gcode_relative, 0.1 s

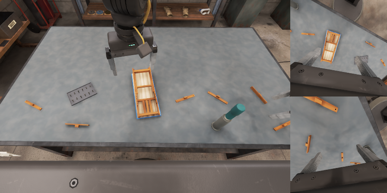R 403 -583 114, 17 34 -92, -83 55 5, 110. L 430 36 331, 0 0 -100, -20 98 0, 110. Base. Head 0 58. Camera 120 -1 655, 53 0 -85, 0 -100 0

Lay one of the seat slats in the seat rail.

T1 G91 G1 X7.4 Y4.3 Z-3.4 A-1.3 B-0.5 C4.7 S110.0
